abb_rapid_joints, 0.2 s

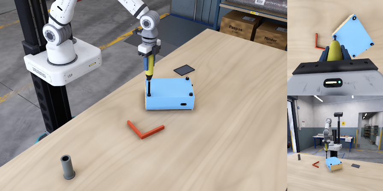R joints -16 25 102 0 52 14, 561 145 267, 0 -1 -100, -5 100 -1, 38. Torso joints 532. Base. Camera 1318 -759 978, -53 60 -60, 75 66 0
MoveAbsJ [-16.2,25.5,102.2,-0.1,52.4,13.8], vmax, fine, tool0;
g_MoveTo 37.5;
Set_torso [532.1];
Set_base [0.0,0.0,0.0];

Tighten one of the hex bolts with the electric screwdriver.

MoveAbsJ [-16.3,25.2,102.4,0.1,52.5,13.7], vmax, fine, tool0;
g_MoveTo 27.5;
Set_base [0.2,0.0,0.0];
